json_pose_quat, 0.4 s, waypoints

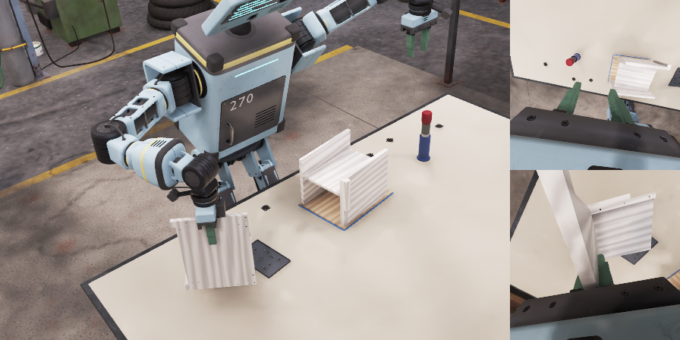R 504 -439 256, 2 -1 -100, -82 57 -3, 12. L 437 401 482, -1 0 -100, 0 -100 0, 50. Base. Camera 1564 -951 1272, -69 44 -57, 59 80 -10
{"right": {"position": [0.504, -0.439, 0.256], "rotation": [0.008, -0.461, 0.887, -0.012], "gripper": 0.012}, "left": {"position": [0.437, 0.401, 0.482], "rotation": [0.002, -1.000, -0.002, 0.006], "gripper": 0.050}, "base": [0.000, 0.000, 0.000]}

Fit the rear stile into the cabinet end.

{"right": {"position": [0.497, -0.349, 0.305], "rotation": [0.092, -0.612, 0.778, -0.111], "gripper": 0.000}}
